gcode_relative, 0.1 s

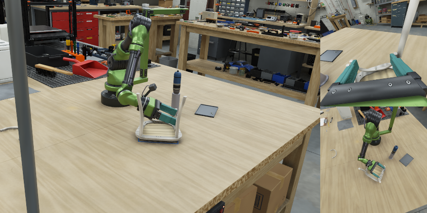R 446 -76 84, 70 63 -35, 67 -74 0, 91. Camera 1208 -1032 596, -62 70 -36, 73 68 6

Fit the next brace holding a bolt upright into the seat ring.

G91 G1 X0.9 Y0.5 Z-1.0 A0.0 B0.0 C0.0 S94.0
